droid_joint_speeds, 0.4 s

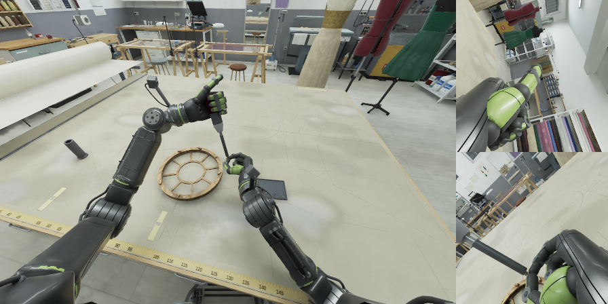R joints 7 9 -39 127 -27 -58 117, 471 6 962, 62 76 -22, 77 -64 -6, 0, tips 18 41 106, 19 53 107, 7 45 63, -10 43 56, -22 41 51. L joints 45 20 -25 94 109 -48 59, 511 -3 1175, -36 -87 34, -89 44 16, 0, tips 65 -95 79, 23 -33 65, 5 -31 65, -11 -31 66, -29 -45 76. Torso joints 394. Base. Head 0 45. Camera 104 1 1365, 70 0 -71, 0 -100 0

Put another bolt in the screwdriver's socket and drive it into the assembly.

[0.10, 0.12, -0.09, 0.01, 0.00, -0.08, 0.16, 0.99, 0.000, 0.000, 0.000, 0.000, 0.000, 0.000, 0.000, 0.000, 0.000, 0.000, 0.000, 0.000, 0.000, 0.000, 0.000, 0.00, 0.00, 0.00, 0.00, 0.00, 0.00, 0.00, 1.00, 0.000, 0.000, 0.000, 0.000, 0.000, 0.000, 0.000, 0.000, 0.000, 0.000, 0.000, 0.000, 0.000, 0.000, 0.000, -0.001, 0.000, 0.000, 0.000, 0.00, 0.00]
